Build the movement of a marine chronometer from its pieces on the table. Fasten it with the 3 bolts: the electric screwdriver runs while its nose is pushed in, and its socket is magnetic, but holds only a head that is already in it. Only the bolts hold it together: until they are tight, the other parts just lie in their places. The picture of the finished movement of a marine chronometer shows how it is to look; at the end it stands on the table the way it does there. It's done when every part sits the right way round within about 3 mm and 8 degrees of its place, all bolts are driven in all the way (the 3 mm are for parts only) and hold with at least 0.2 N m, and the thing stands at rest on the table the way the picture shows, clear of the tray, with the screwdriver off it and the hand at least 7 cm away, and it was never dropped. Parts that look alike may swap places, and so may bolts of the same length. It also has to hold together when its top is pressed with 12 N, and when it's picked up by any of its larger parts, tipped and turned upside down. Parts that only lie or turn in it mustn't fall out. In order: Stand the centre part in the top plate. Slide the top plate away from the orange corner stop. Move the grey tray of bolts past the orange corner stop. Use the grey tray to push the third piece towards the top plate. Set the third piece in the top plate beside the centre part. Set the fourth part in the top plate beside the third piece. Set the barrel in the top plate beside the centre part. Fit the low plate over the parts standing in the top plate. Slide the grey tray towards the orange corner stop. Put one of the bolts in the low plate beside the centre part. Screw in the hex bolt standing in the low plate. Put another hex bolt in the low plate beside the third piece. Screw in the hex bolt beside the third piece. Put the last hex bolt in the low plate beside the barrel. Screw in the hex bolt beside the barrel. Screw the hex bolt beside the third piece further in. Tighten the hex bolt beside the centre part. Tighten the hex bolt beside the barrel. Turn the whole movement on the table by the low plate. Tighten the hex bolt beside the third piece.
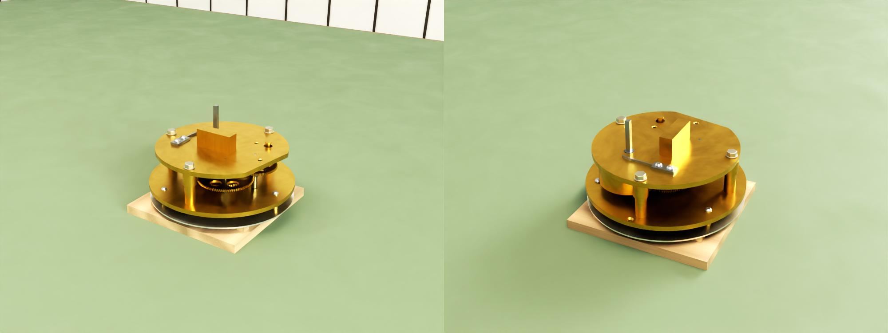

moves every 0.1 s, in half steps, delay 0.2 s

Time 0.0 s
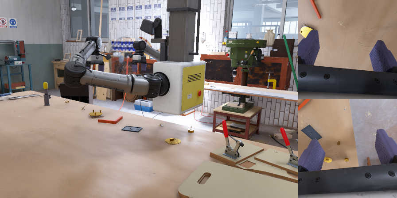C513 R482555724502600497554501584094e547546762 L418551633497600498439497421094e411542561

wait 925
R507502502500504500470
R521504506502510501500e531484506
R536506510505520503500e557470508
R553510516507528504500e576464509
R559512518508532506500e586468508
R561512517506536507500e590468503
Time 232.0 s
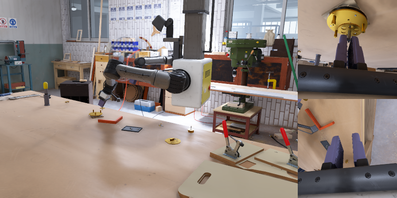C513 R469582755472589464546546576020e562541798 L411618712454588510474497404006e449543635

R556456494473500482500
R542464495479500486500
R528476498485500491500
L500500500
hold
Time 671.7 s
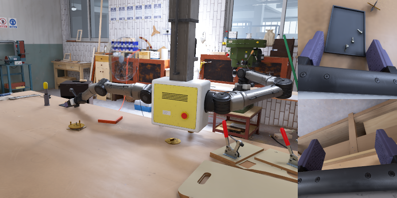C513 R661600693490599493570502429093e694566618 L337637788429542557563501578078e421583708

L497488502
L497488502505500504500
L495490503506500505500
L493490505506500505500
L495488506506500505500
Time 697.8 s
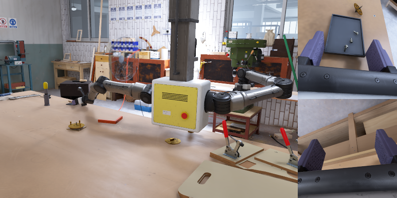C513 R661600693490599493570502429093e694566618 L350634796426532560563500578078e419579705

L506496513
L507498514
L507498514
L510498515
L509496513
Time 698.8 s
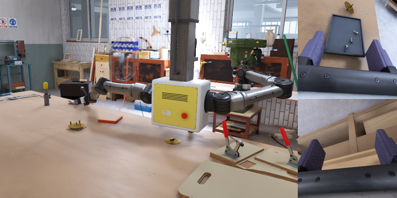C513 R661600693490599493570502429093e694566618 L354634801426532560563500578078e420582707

L510496515
L510496515
L510498515
L510498515
L510496515
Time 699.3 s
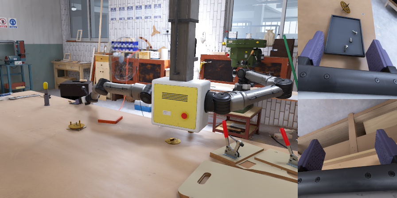C513 R661600693490599493570502429093e694566618 L356633803426532559563501578078e421583708

L510496515
L508496514
L506498513
L506498513
L506498513
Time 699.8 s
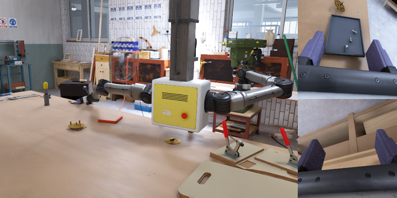C513 R662600693490599493570502429093e694566618 L358633806427532560563500577078e422585710

L507496514
L507496514
L509498513
L509498513
L509498513
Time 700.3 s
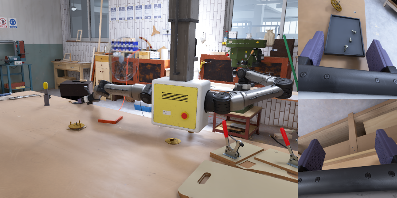C513 R661600693490599493570502429093e694566618 L360633808426532560563501578078e422586711

L506498513
L506498513
L508498511
hold
hold
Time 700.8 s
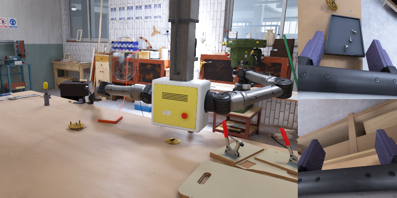C513 R661600693490599493570502429093e694566618 L361634811426532559563501578078e423588712

hold
L501496504
hold
hold
hold
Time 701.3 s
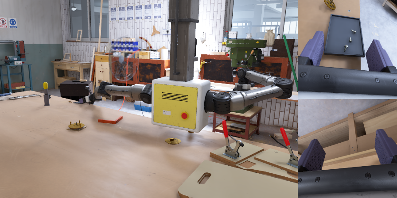C513 R661600693490599493570502429093e694566618 L362634811426532560563500578078e424589712

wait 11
L500498503 B501500500
L497498500 B502500500
L495496496 B504499500
L493496493 B506499500
L492498491 B508499500
L490498490 B509499500
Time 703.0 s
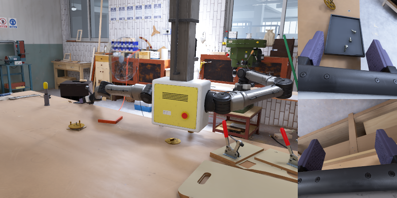C513 R662600694490599493570502429093e694566619 L362634811427532560563500577078e424588713

L488496486 B510499500
L487496485 B512499500
L483496483 B513498500
L483496483 B514498500
L482496481 B515498500
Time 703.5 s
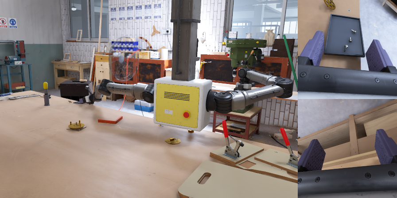C513 R665600698490599493570502429093e697566623 L362634811427532560563500577078e425585715

L480496478 B516498500
L480496478 B516498500
L480498478e492494486 B516498500
Re500500500 L478496476 B516498500
L477496474e492490486 B517498501
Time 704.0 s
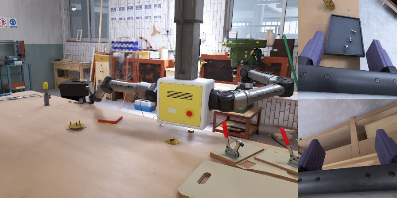C513 R670600704490599493570502429093e702566629 L362634811427532560563500577078e429581718

Re502490499 L476492476 B517498500
L480500478e495496489 B516497500
Re500494500 L480492478 B515498500
L483502475 B515498501
L480492478 B514498500
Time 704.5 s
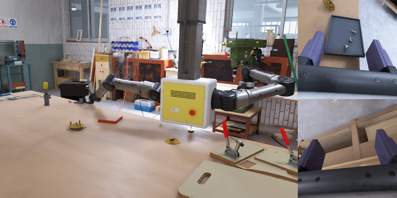C513 R676600712490599493570502429093e708566636 L362634812427532560563500577078e433578722

L482498481 B513498500
L483496483 B512499500
L486496483 B511499500
L486496487e495502489 B509498500
L489496491 B508499500
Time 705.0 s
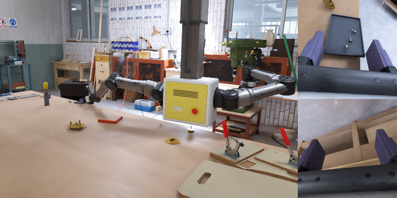C513 R680600718490599493570502429093e712566642 L362634812427532560564500577078e436576726

L492498491 B506500500
L492494496 B504499500
L494494499 B502499500
hold
hold
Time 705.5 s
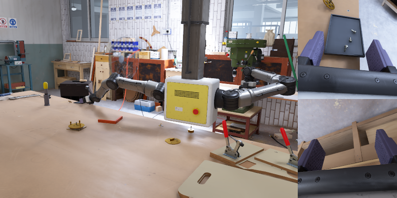C513 R682600721490599493570502429093e714567645 L362634812427532560564500577078e438576727

hold
hold
hold
hold
hold
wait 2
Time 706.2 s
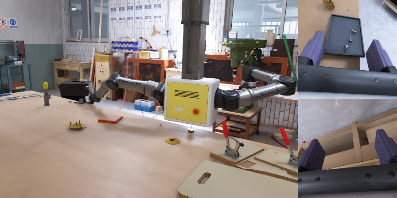C513 R682600721490599493570502429093e714567645 L362634812427532560564500577078e438576727

hold
L498496501500500500500
hold
hold
hold
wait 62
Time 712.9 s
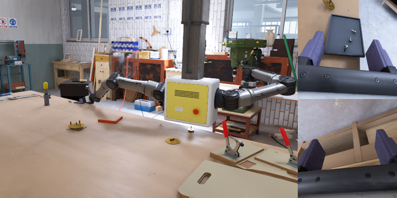C513 R682600721490599493570502429093e714567645 L362634812427533560564500577078e438576727

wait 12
L501498504
L500498507500498500500
L501498509
L500498510501498502500
L501498512
L501498512501498502500
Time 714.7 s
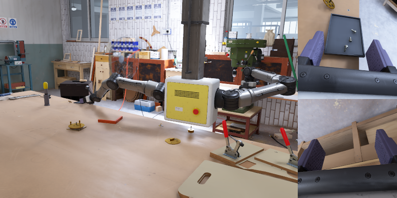C513 R682600720490599493570502429093e714567645 L362634812426533559562500578078e438576728

L502498510
L501498512500500500500
L499498513500500500500
L499498513
L498498511501498502500
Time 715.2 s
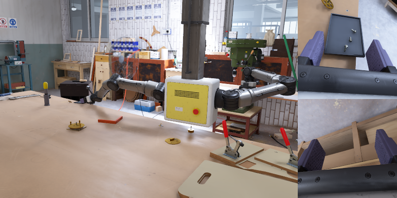C513 R682600720490599493570502429093e714567645 L363634814424532557560500580078e439578730

L495498511
L492496510500498500500
L491494511
L491494511
L492496510501498502500
